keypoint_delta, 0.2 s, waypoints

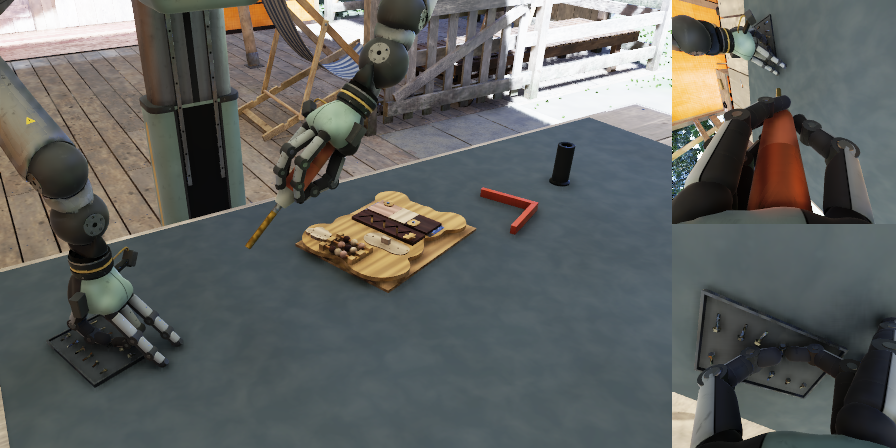R -356 644 735, 1 100 -1, 98 -2 -22, 3, tips 0 -12 126, 23 101 131, 0 9 127, -23 98 133. L -62 412 831, -58 73 -38, 61 69 39, 27, tips 0 17 144, 23 -2 146, 0 -27 146, -23 -3 146. Base. Camera 644, 0 50 87, 100 0 0

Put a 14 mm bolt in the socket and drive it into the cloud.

R499506502506500499498500501t500502502i500492507m500495501r500492506 L499498499493492495510511505t500480491i500500499m500524491r500501500 B500500500
